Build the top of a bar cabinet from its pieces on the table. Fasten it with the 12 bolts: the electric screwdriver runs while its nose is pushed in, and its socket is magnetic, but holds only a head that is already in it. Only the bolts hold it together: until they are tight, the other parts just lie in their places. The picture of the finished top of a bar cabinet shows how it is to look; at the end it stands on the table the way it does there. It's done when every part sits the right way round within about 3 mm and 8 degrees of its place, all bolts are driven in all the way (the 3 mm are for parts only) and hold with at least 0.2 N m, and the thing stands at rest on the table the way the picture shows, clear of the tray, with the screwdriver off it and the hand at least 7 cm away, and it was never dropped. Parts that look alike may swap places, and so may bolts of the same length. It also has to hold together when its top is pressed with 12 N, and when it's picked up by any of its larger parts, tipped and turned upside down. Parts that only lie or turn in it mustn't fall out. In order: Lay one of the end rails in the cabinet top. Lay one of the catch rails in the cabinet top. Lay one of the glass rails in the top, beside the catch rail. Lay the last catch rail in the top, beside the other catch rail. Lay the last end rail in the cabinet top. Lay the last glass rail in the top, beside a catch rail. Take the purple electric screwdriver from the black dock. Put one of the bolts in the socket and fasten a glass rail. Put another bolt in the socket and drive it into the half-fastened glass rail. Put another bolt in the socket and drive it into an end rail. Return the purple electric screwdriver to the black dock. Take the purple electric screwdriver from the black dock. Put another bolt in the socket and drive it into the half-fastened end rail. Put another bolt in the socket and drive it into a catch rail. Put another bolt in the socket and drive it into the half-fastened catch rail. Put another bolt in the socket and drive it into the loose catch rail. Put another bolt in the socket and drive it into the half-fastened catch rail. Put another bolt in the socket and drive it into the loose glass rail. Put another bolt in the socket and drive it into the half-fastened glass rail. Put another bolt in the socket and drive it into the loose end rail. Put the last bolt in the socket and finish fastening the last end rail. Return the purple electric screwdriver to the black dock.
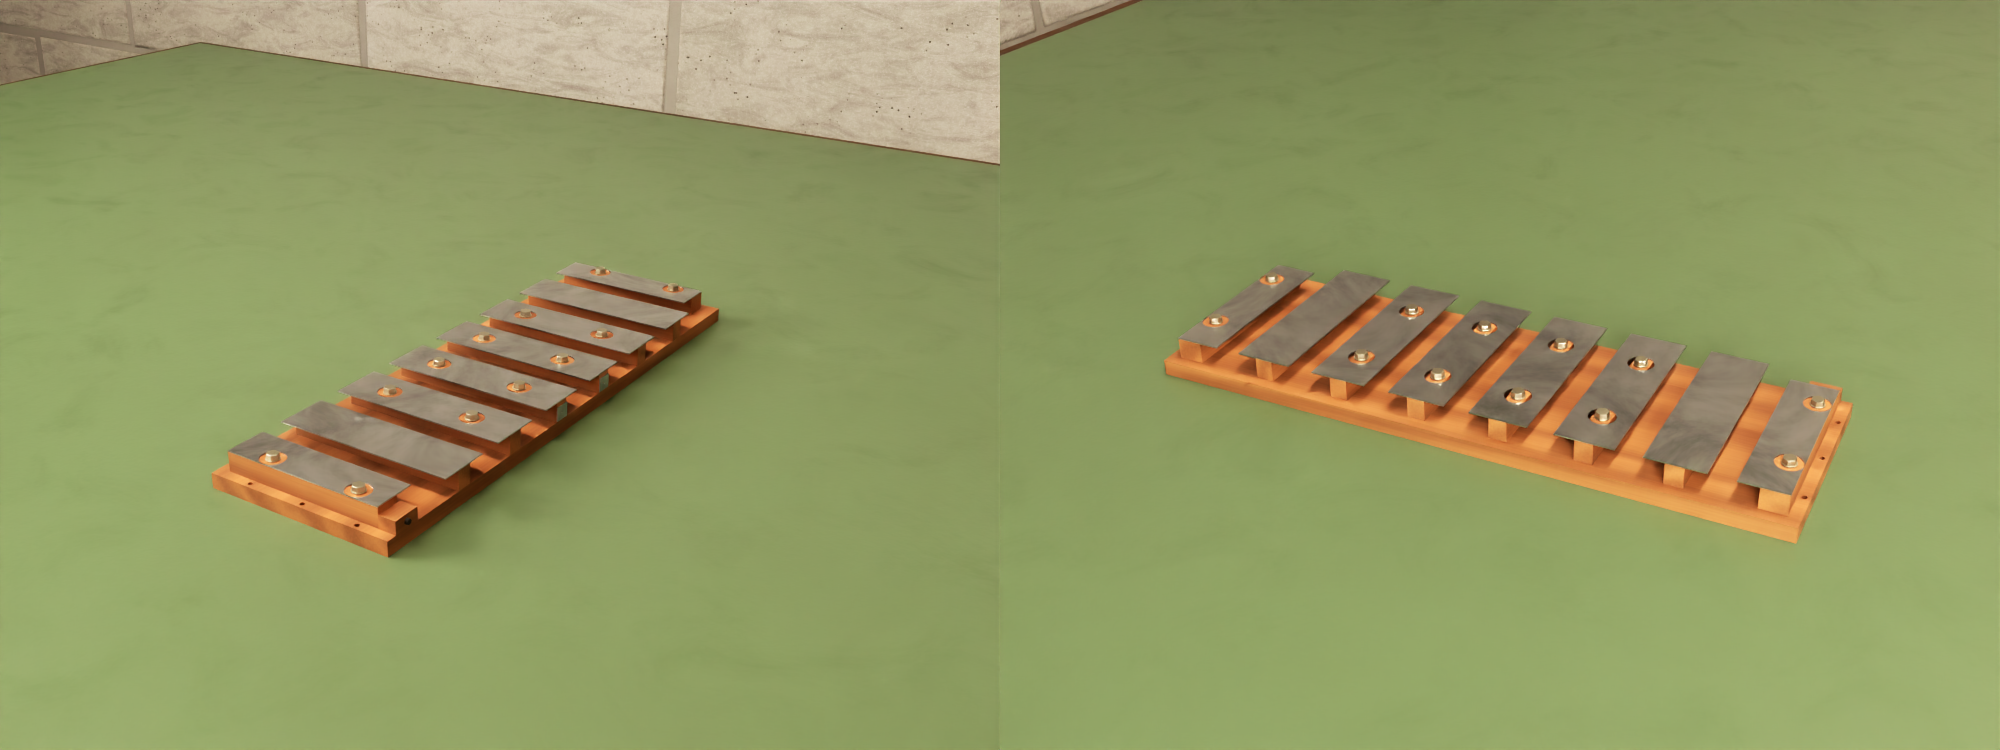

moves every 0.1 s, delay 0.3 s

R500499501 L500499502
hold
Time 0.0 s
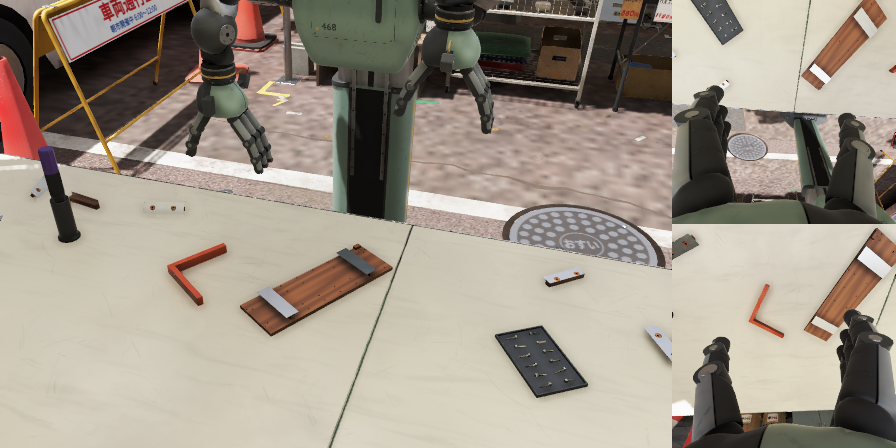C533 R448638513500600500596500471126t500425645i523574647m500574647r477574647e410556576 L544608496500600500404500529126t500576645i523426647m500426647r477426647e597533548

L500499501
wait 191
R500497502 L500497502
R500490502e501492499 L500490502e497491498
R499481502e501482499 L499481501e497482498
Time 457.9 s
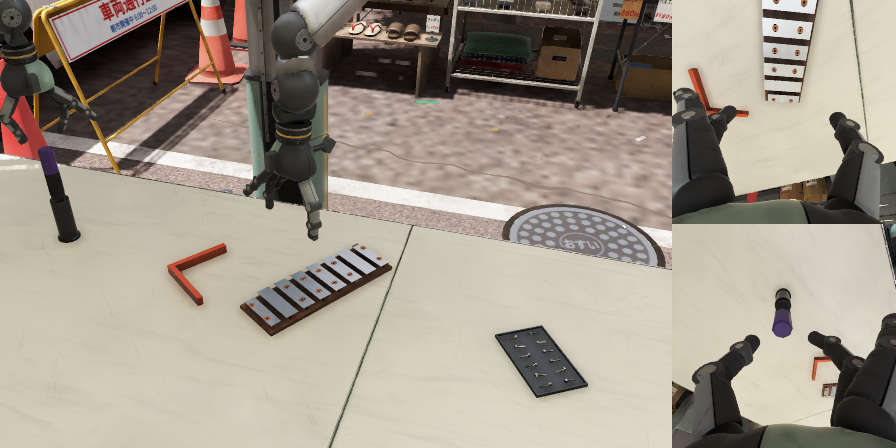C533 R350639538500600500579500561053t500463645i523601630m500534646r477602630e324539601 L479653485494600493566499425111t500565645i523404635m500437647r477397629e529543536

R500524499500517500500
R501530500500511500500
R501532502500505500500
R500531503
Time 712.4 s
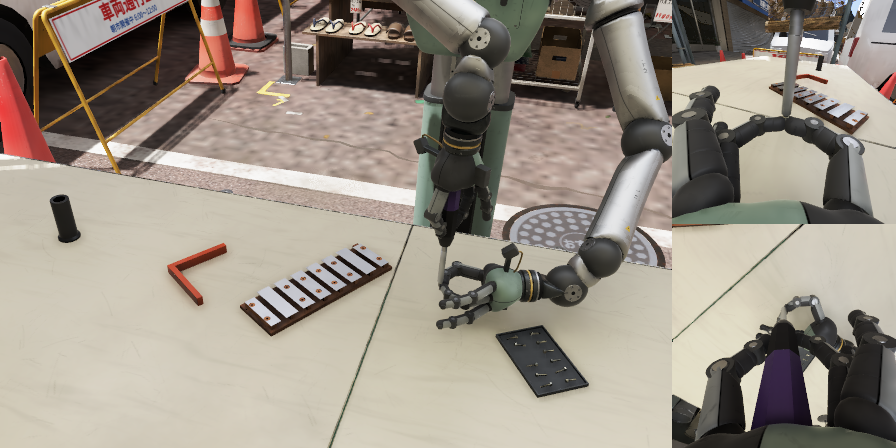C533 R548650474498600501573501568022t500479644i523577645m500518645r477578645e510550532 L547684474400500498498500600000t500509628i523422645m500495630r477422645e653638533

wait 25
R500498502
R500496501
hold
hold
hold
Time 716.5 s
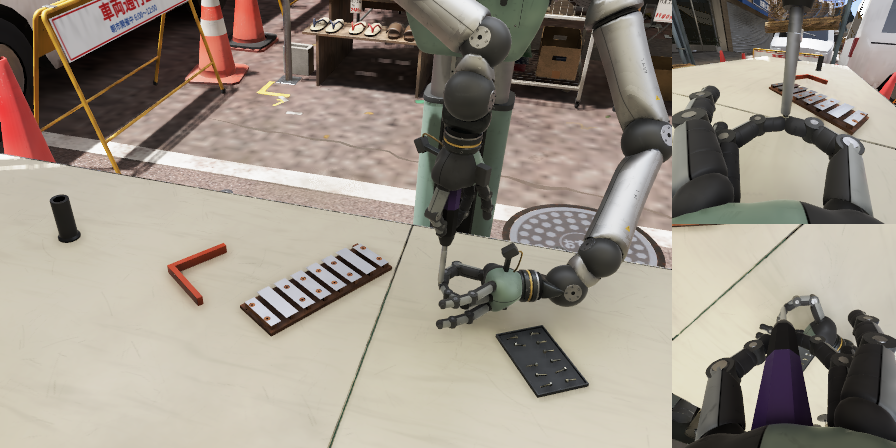C533 R548649474498600501573501568022t500479644i523577645m500518645r477578645e510549532 L547683474400499498498500600000t500509628i523422645m500495630r477422645e653638533

R499497502500479499500
R499498502500481500500
R500499502500487500500
R499499502500494500500
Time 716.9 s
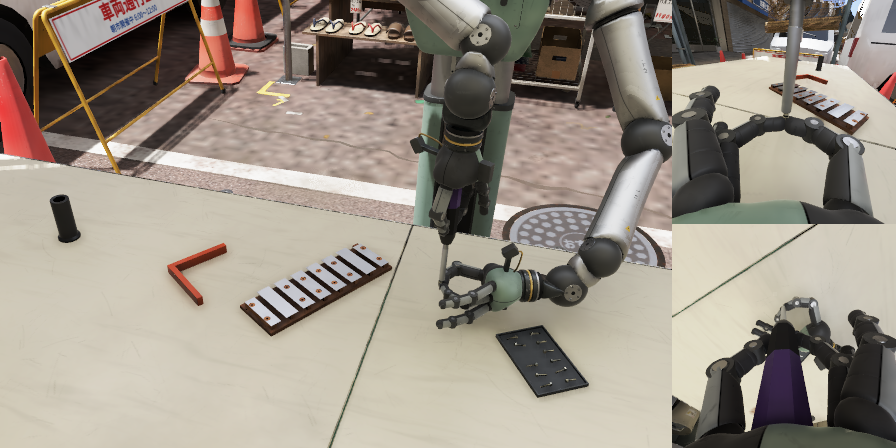C533 R548648474499600501557500582022t500479644i523577645m500518645r477578645e510547533 L547683474400499498498500600000t500509628i523422645m500495630r477422645e653638533

R499498502
hold
hold
hold
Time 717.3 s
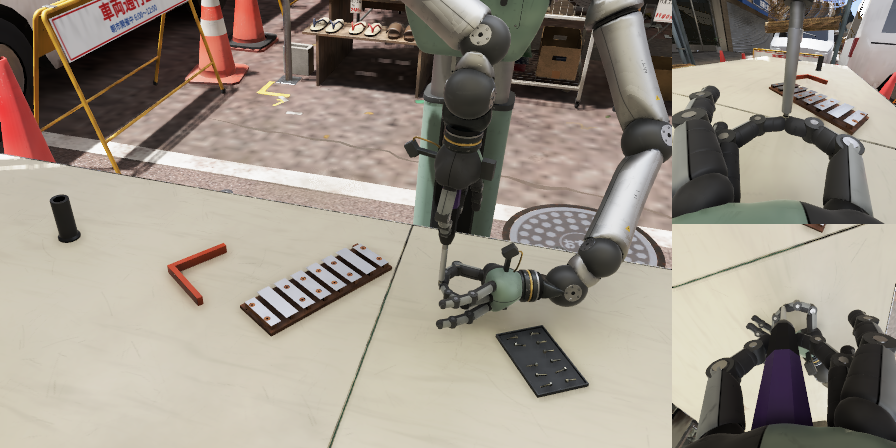C533 R548648474498600501546500589022t500479644i523577645m500518645r477578645e511547533 L547683474400499498498500600000t500509628i523422645m500495630r477422645e653638533

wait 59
L501499501500500499500
L506499500500500498500
L514498497501500494500
L523494492502500485500
L530493485504499475500
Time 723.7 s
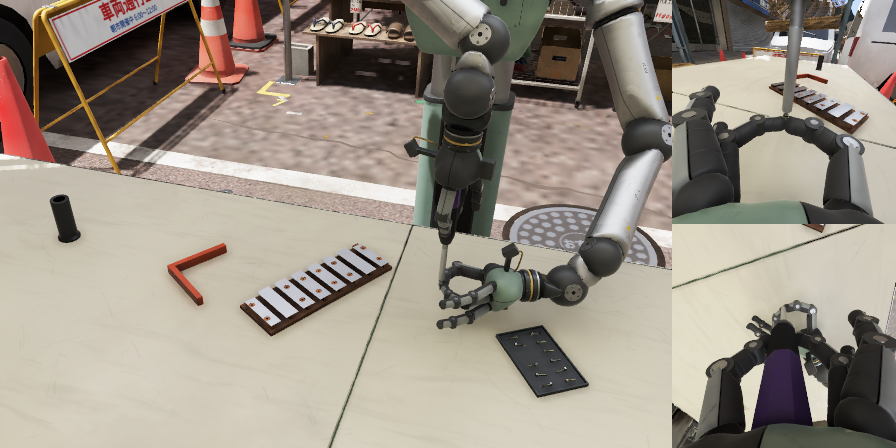C533 R548648474498600501546500589022t500479644i523577645m500518645r477578645e511547533 L548683474400501498498500600000t500509628i523422645m500495630r477422645e654637533

L533496478506498464500
L532501474507497456500e510458465
L533504471506496451500
L533507471505494449500
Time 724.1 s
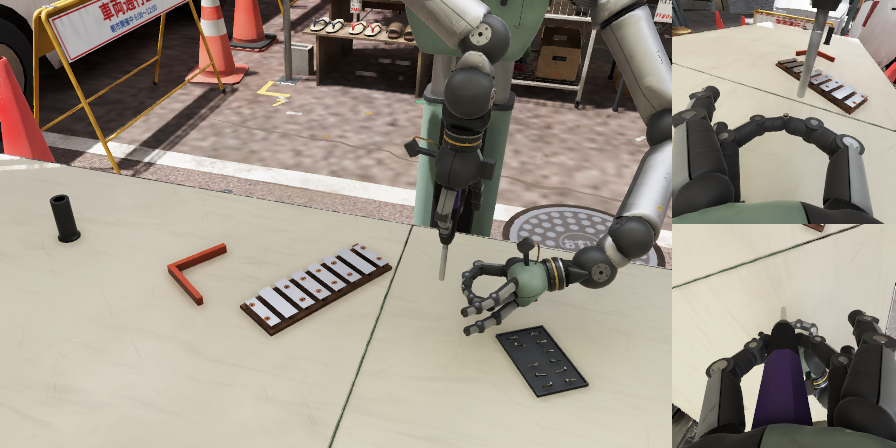C533 R548648474498600501546500589022t500479644i523577645m500518645r477578645e511547533 L560683467407536498496494600000t500509628i523422645m500495630r477422645e666628529

L532509471504493450500
L527511474503494456500
L520514481502495464500
L513517489501496474500
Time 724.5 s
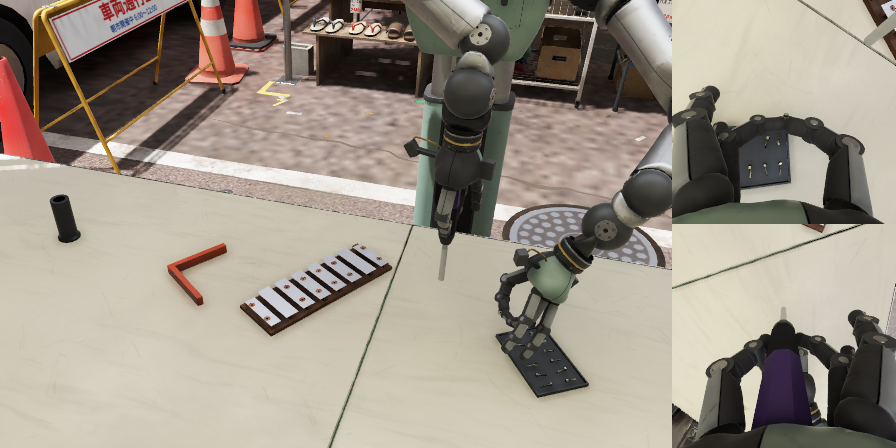C533 R548648474498600501546500589022t500479644i523577645m500518645r477578645e511547533 L576688454454589498481492598000t500509628i523422645m500495630r477422645e656611511

L506519495500498485500
L502518499499500493500
L500515502
L499510503
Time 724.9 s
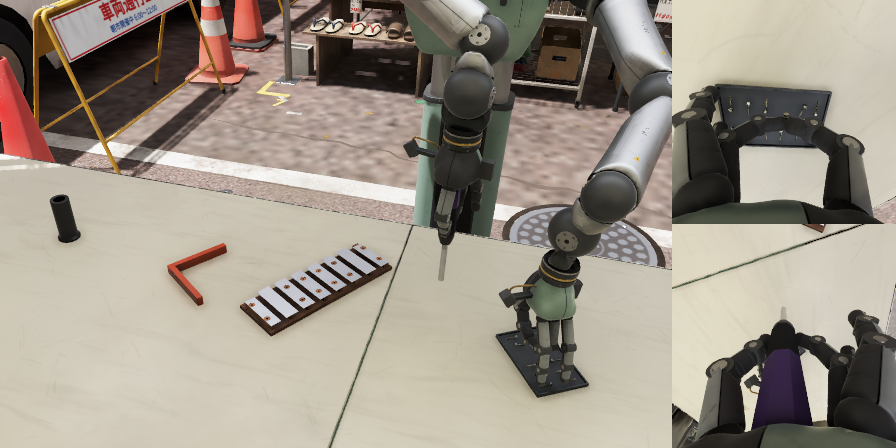C533 R548648474498600501546500589022t500479644i523577645m500518645r477578645e511546533 L584696447492600499473499596000t500509628i523422645m500495630r477422645e634604503

L499509503
hold
hold
hold
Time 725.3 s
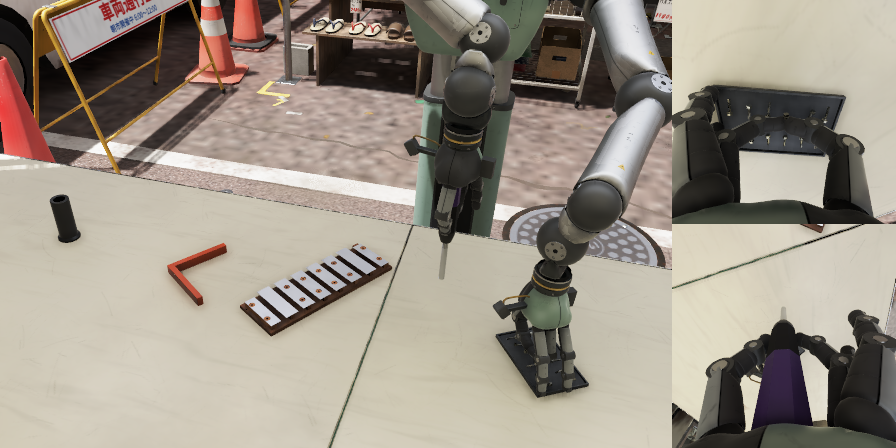C533 R548648475498600501546500589022t500479644i523577645m500518645r477578645e511547533 L584699447495600496473503596000t500509628i523421644m500495630r477418643e631605504

hold
hold
L499501507
hold
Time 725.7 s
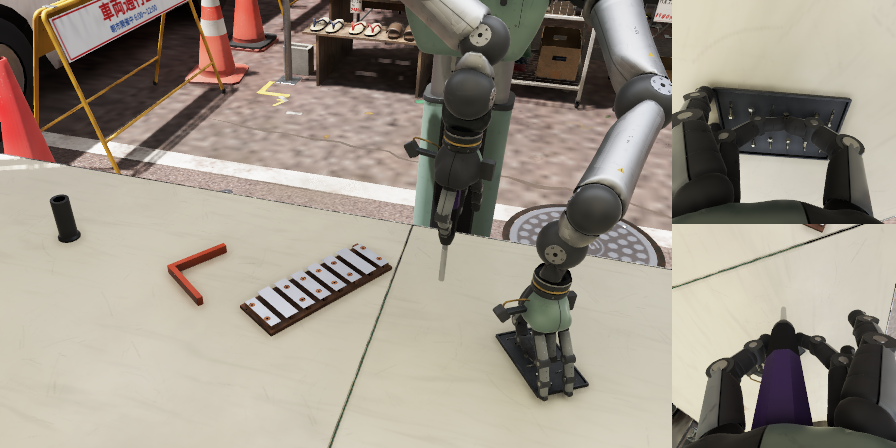C533 R548648474498600501546500589022t500479644i523577645m500518645r477578645e511547533 L584700446495600496473502596000t500509628i523417642m500495630r477417642e631605504

L499502506r500506503
hold
L499503506
L498504506
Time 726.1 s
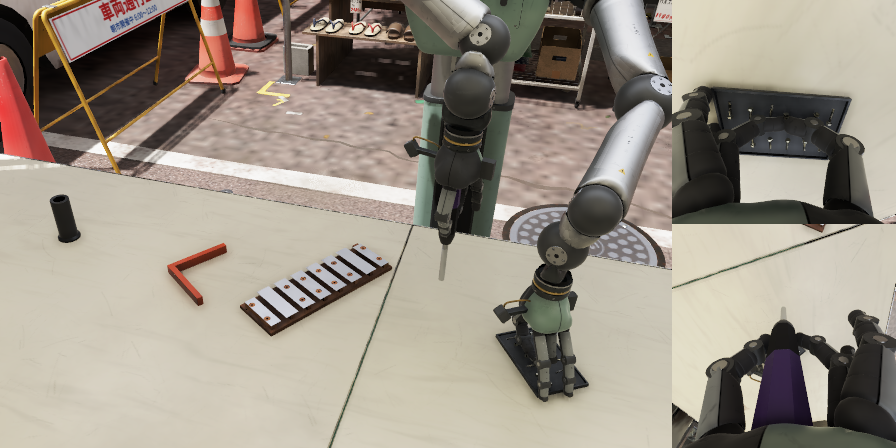C533 R548648474498600501546500589022t500479644i523577645m500518645r477578645e511546533 L584700446495600497473502596000t500509628i523417642m500495630r477416642e631605504

L498505506
L498506507r500506503
L500498502500500500500
Lr500506503
Lr500505503
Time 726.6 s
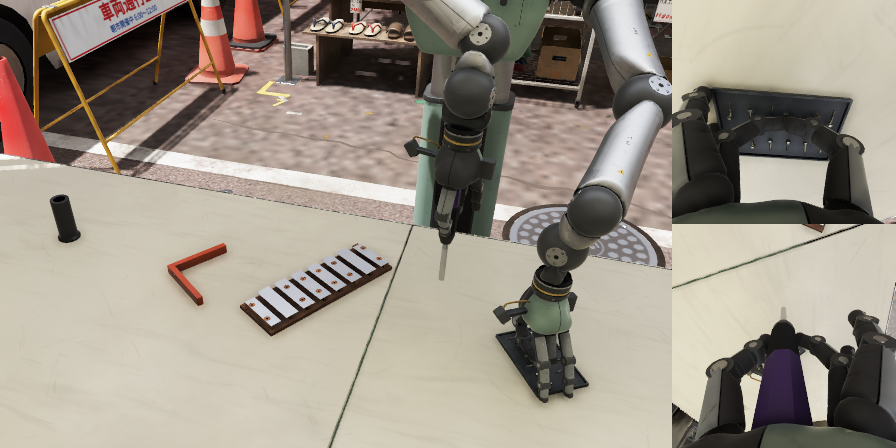C533 R548648474498600501546500589022t500479644i523577645m500518645r477578645e511546533 L584700446495600497473502596000t500509628i523416642m500495630r477416642e630606504

Lr500504502
hold
hold
hold
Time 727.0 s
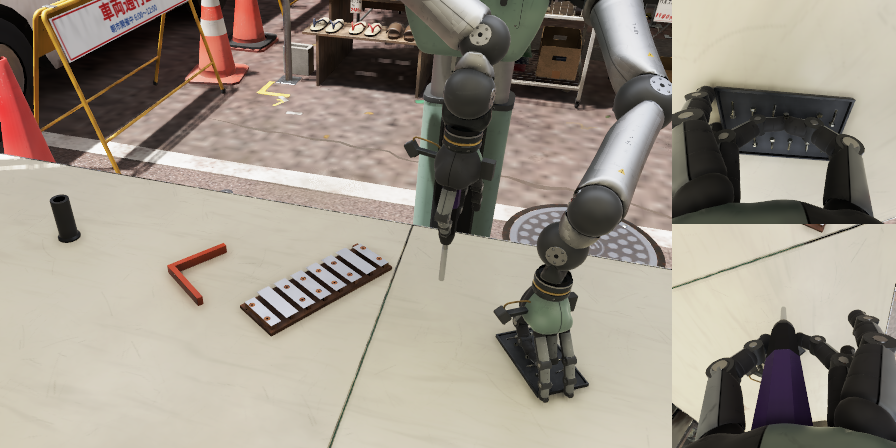C533 R548648474498600501546500589022t500479644i523577645m500518645r477578645e511546533 L585700446496600496473503596000t500509628i523419643m500495630r477418643e631605504

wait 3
Lt500498499i500503501m500503498r500503502
Lt500499500i500501500m500501500r500501500
Lt500501500i500500501m500499500r500501500
Li500500501r500501500
L499500503t500502500i500501501m500498500r500501501
Lt500502500i500500499
Lt500503500m500497500
Lt500502500i500502501r500503502
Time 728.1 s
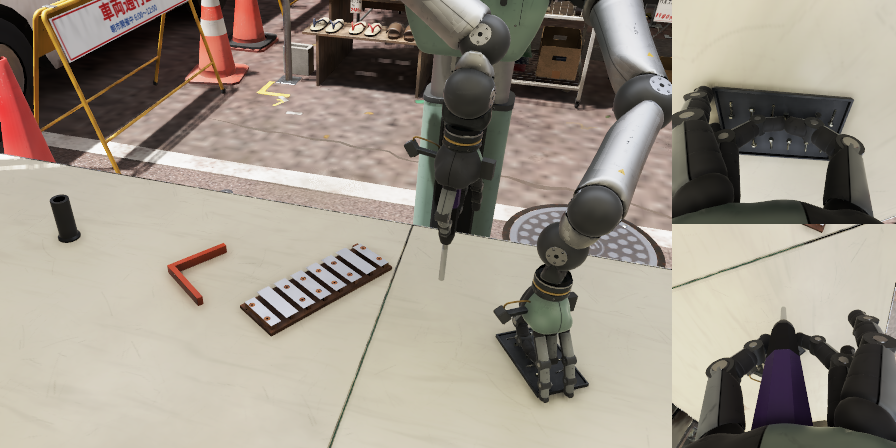C533 R548648474498600501546500589022t500479644i523577645m500518645r477578645e511546533 L584700446495600496473502596000t500510628i523417643m500495630r477416642e631605504

Lt500501500i500503502
Li500504502r500504502
Li500504502
L500496503i500504502
L500492503i500504502r500504502
L500486503i500505502r500505502
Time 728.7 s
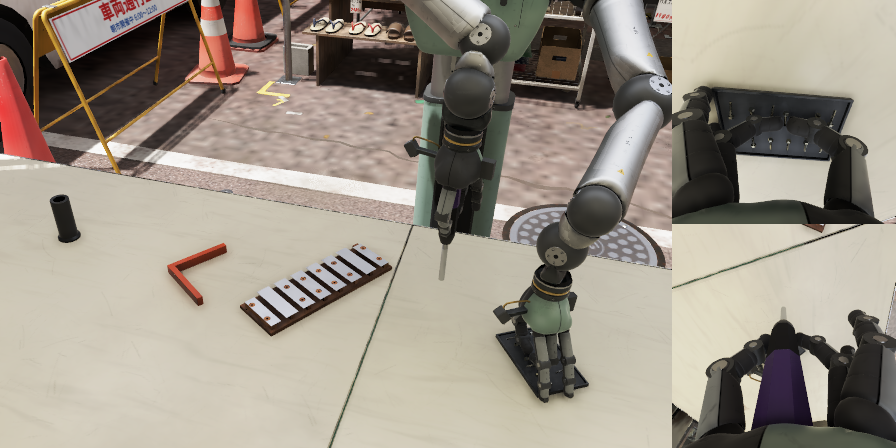C533 R548648474498600501546500589022t500479644i523577645m500518645r477578645e511546533 L584700446495600496473502596003t500512628i523417642m500491630r477416642e631605504

L500482502
L500480501i500495497m500498500r500496498
L499481501i500488493r500485492
L499485501i500482490r500484490
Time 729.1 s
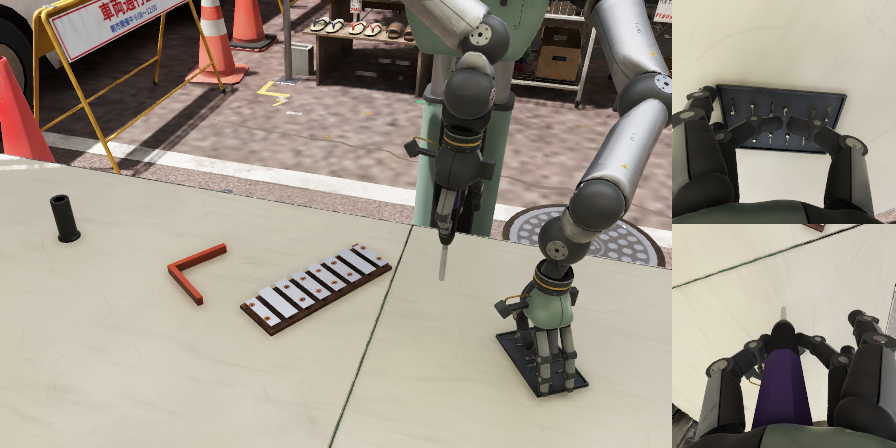C533 R548648474498600501546500589022t500479644i523577645m500518645r477578645e511546533 L584696446495600497473502596003t500512628i523421644m500491630r477420644e632605503

L500490502i500486492r500486490
L500494502i500491494r500490492
Li500493495
Lr500496497
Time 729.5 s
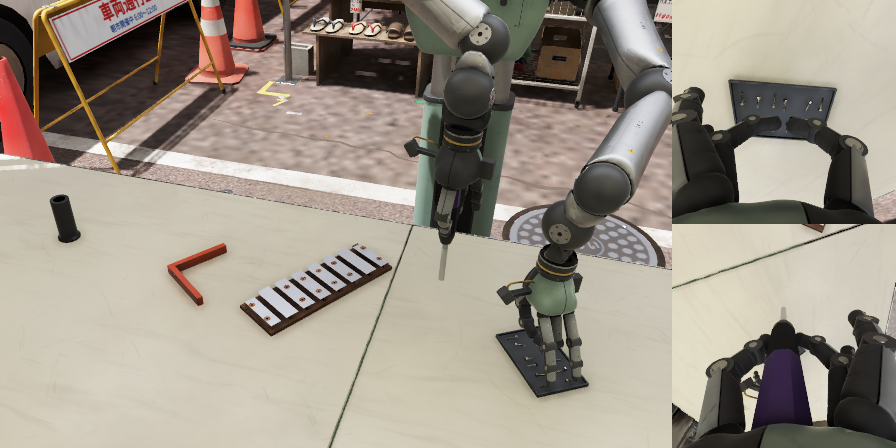C533 R548648474498600501546500589022t500479644i523577645m500518645r477578645e511546533 L584690446495600497473502596005t500512628i523407636m500490630r477407636e634602502

hold
Li500499499r500499499
Li500498498
hold
hold
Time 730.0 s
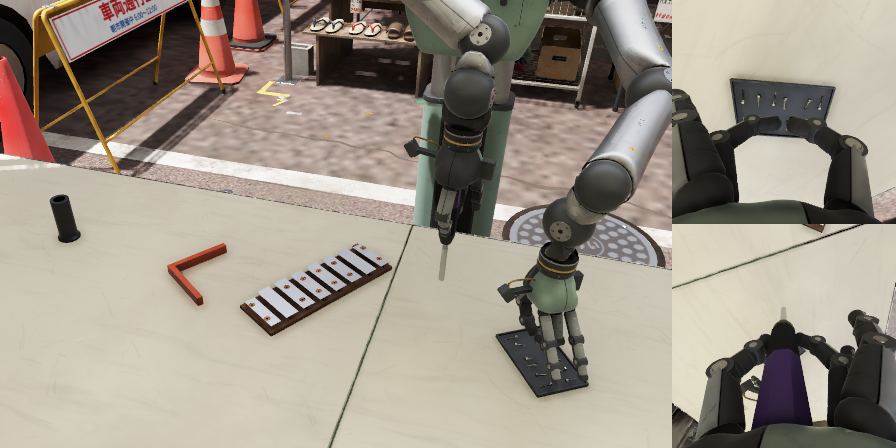C533 R548648474498600501546500589022t500479644i523577645m500518645r477578645e511546533 L584689446495600497473502596005t500512628i523399631m500490630r477398629e634602502

hold
hold
Li500497497
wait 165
L500500502499504500500
L500503502498509500500
L501507502497516500500
L501511502496522501500
L502514503496524501500
L502516503496522500500
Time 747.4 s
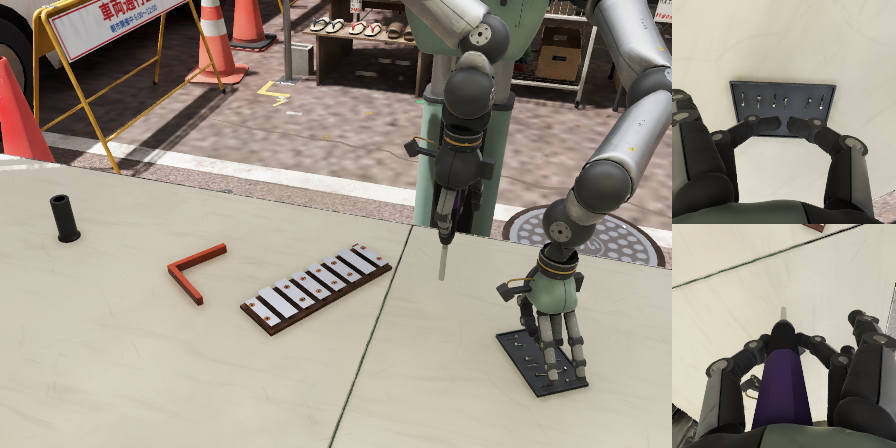C533 R548648474498600501546500589022t500479644i523577645m500518645r477578645e511546533 L584690446495600495482504598005t500512628i523399631m500490630r477398629e636602503

L500514503497515500500
L500511502498508500500
L500508502499503500500
L500505502
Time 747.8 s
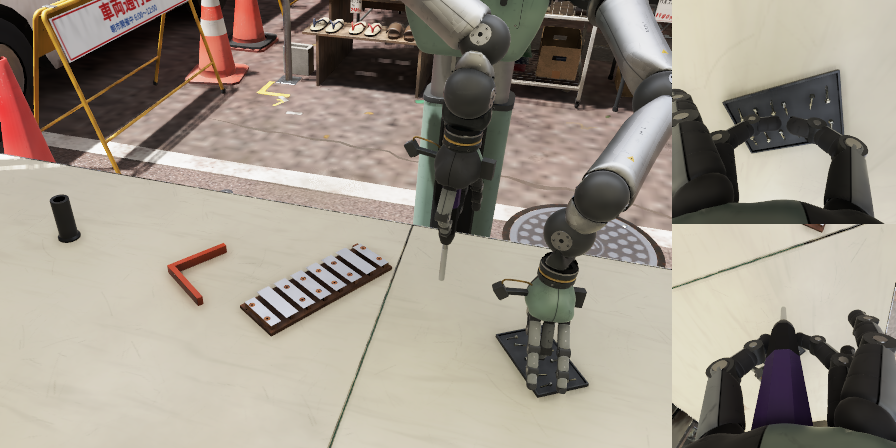C533 R548648474498600501546500589022t500479644i523577645m500518645r477578645e511546533 L585697446492599492516509598005t500512628i523399631m500490630r477398629e639605504

L500503502
L499503502
L499503502
Li500498498
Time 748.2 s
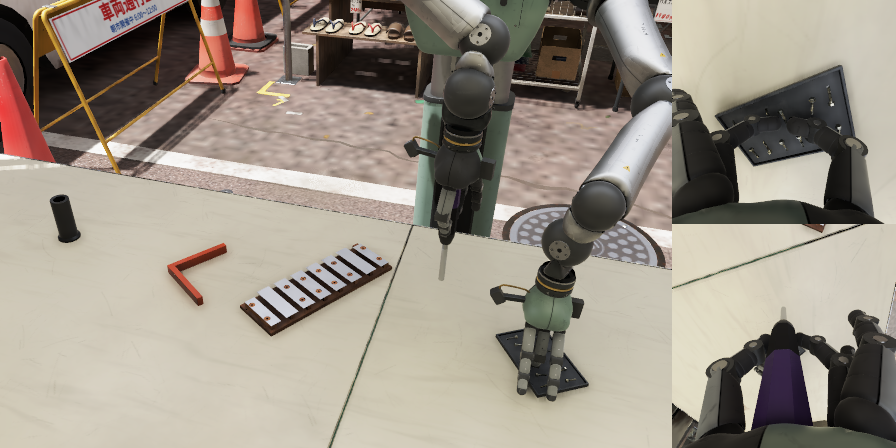C533 R548648474498600501546500589022t500479644i523577645m500518645r477578645e511546533 L585701447492599492520510597005t500512628i523399631m500490630r477398629e639606504

L499501502t500497501m500504500
Lt500496501m500505500
L499501501
Lt500497501m500504500
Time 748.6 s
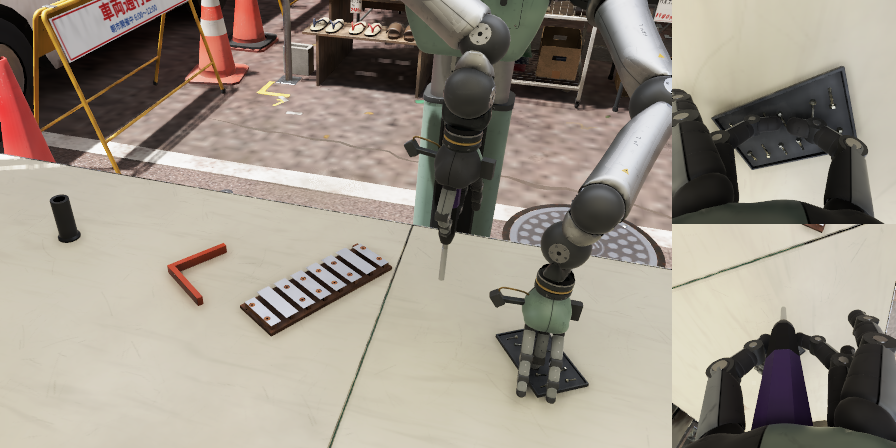C533 R548648474498600501546500589022t500479644i523577645m500518645r477578645e511546533 L585702447492599492520510597005t500512628i523400631m500490630r477398629e638607505

Lt500502501m500501500
L500501502t500500499i500499499m500504498r500502502
Lt500498498i500503502m500507495r500505504
L500500502i500506505r500506505
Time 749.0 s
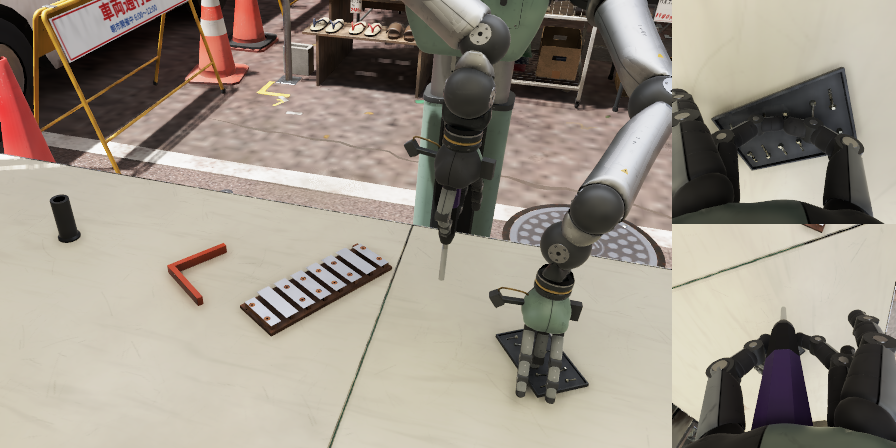C533 R548648474498600501546500589022t500479644i523577645m500518645r477578645e511547533 L585702447492599492520510597000t500508628i523400632m500493631r477398629e638607505

L500497503t500497499i500506505m500506497r500506505
L500495503i500504503r500506505
L500490502i500504503r500507505
L500485502r500507504
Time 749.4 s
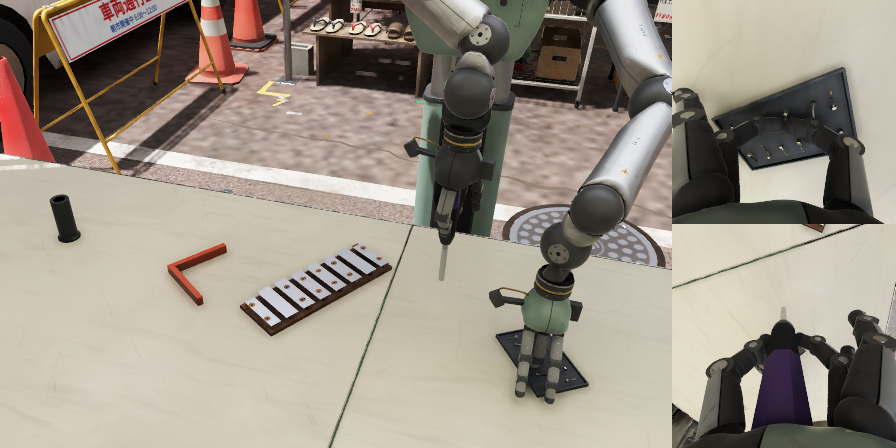C533 R548648474498600501546500589022t500479644i523577645m500518645r477578645e511547533 L585702447492599492520510597000t500509627i523405636m500494629r477402632e638607505

L500484502r500507504
L501486502r500507504
L500491502i500501501r500507504
Lr500507504
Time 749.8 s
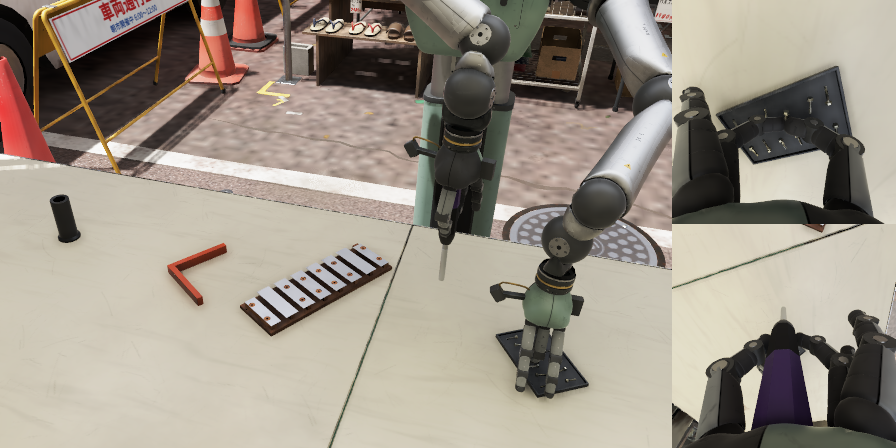C533 R548648474498600501546500589022t500479644i523577645m500518645r477578645e511546533 L585698447491599491520510597000t500509628i523410639m500495630r477411639e640605504

L499498501r500507503
hold
hold
L500499502
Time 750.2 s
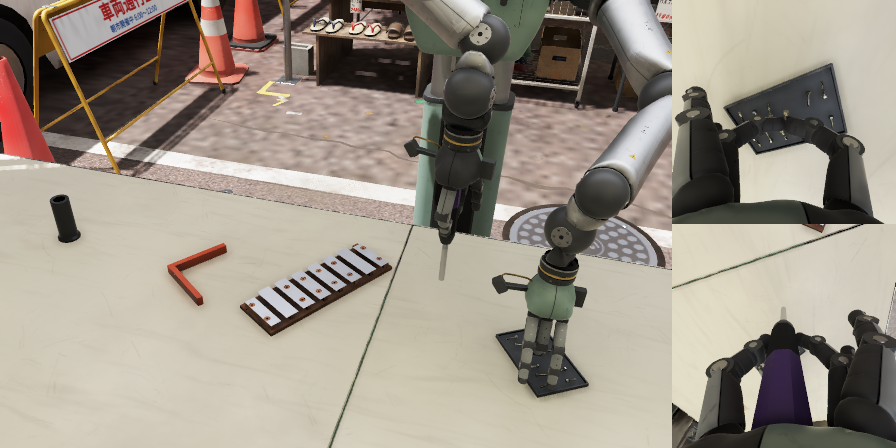C533 R548648474498600501546500589022t500479644i523577645m500518645r477578645e511546533 L585695447492599491520510597000t500509628i523411640m500495630r477419643e641604504

Lt500496498
hold
hold
hold
Lm500505497
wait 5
Lm500505498
hold
Lt500496497
hold
hold
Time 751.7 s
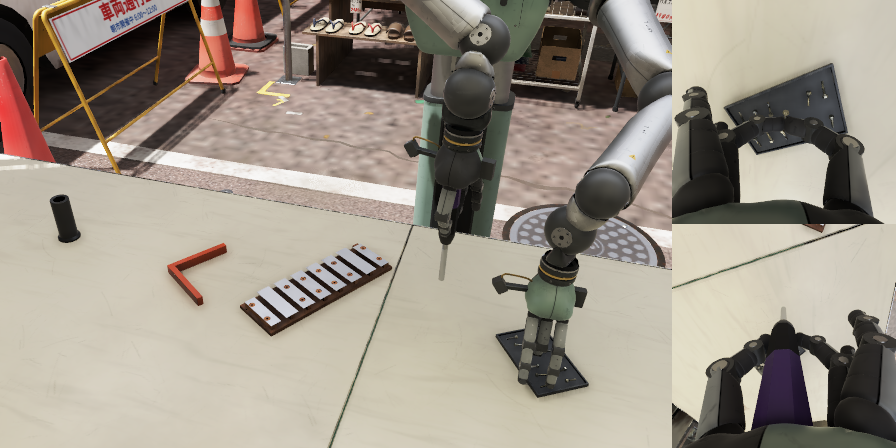C533 R548648474498600501546500589022t500479644i523577645m500518645r477578645e511546533 L585695447492599491520510597000t500509628i523411640m500495630r477423645e641604504

hold
hold
hold
hold
hold
hold
hold
Lm500504498
hold
Lt500497497
hold
Lm500503498
Lm500503499
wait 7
Lm500502499
hold
hold
Lt500496497m500503499
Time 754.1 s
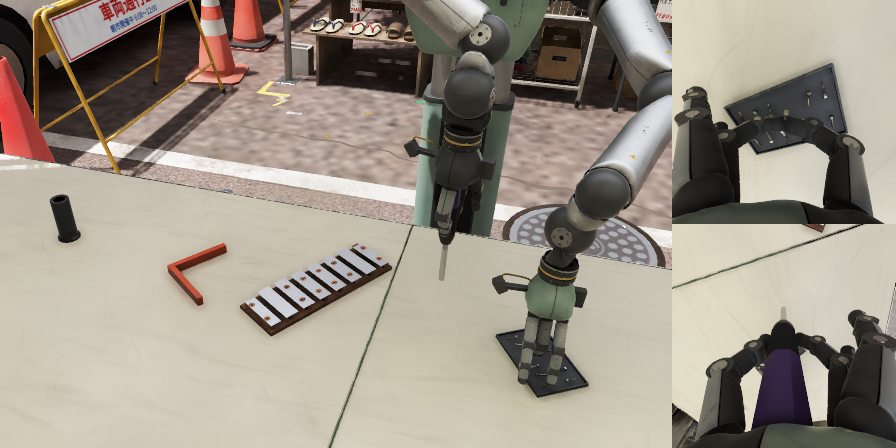C533 R548648474498600501546500589022t500479644i523577645m500518645r477578645e511546533 L585695447492599491520510597000t500509628i523411640m500495630r477423645e641604504

hold
hold
Lm500503500
hold
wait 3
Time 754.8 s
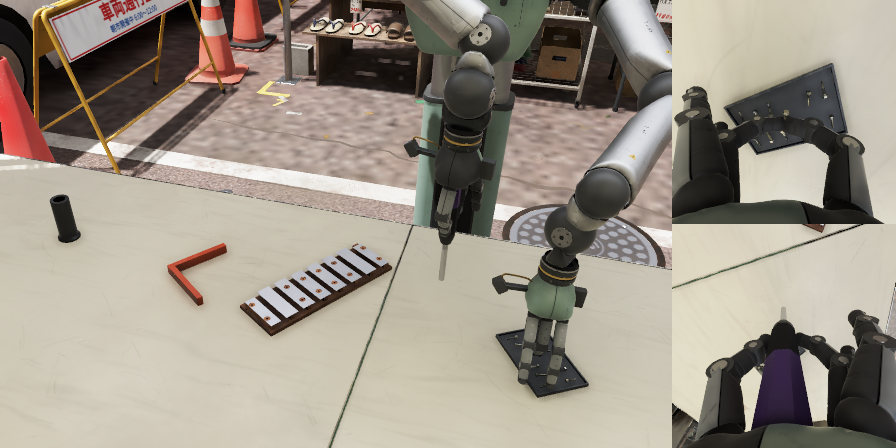C533 R548648474498600501546500589022t500479644i523577645m500518645r477578645e511546533 L585695447492599491520510597000t500509628i523411640m500495630r477423645e641604504

L499496502500500501500
R499497502500501500500 L497493503500500502500
R499495502500503500500 L492490507501499508500e511498501
R499494502500504500500 L486488512502498516500
R500494502500505500500 L479488518502497525500
R500493502500507500500 L472489523503497533500
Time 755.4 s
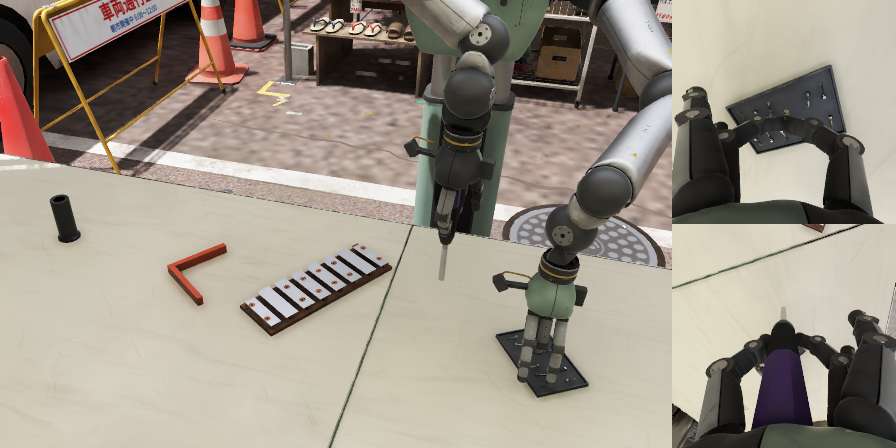C533 R548648474498600501547500588022t500479644i523577645m500518645r477578645e511546533 L584693448488599492520510598000t500509628i523411640m500495630r477423645e644604504

R499493501500507500500 L468490524505497539500
R499493501499507500500 L465493525506497543500
R499494501500507500500 L463495526507497545500
R499494501500507500500 L463496527507498545500
